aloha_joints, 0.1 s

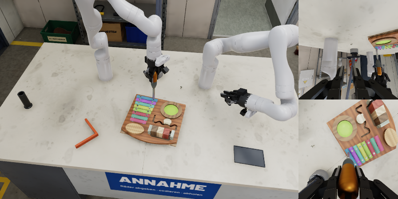R joints 18 28 -59 105 28 61 -38, 254 11 212, 2 3 -100, 76 -64 0, 34. L joints -39 52 -12 92 -8 100 -16, 300 401 170, -64 -64 -42, 71 -71 -1, 20. Camera 1191 87 1103, -65 -7 -75, -11 99 0
[-0.677, 0.902, -0.208, 1.608, -0.143, 1.740, -0.279, 0.23, 0.323, 0.483, -1.038, 1.832, 0.484, 1.072, -0.670, 0.40]

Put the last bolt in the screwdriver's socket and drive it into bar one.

[-0.677, 0.902, -0.209, 1.608, -0.143, 1.740, -0.278, 0.23, 0.323, 0.484, -1.036, 1.835, 0.486, 1.067, -0.671, 0.00]
